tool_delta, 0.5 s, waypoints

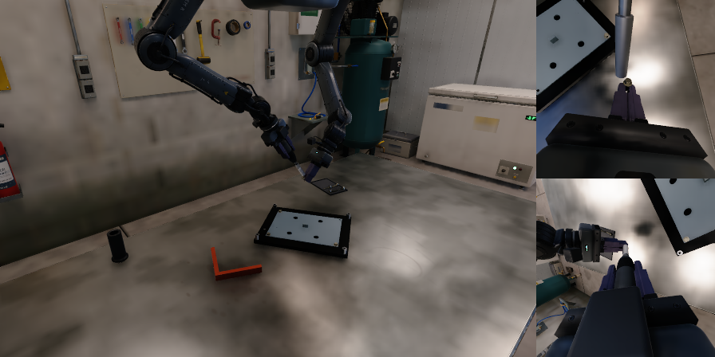R 70 378 1104, 50 83 24, -52 51 -68, 32. L 152 510 1154, -52 81 -28, -39 7 92, 5. Base. Camera 608, 0 40 92, 100 1 0

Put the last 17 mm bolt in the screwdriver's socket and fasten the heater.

R500500499500500500490 L507487492508500522495
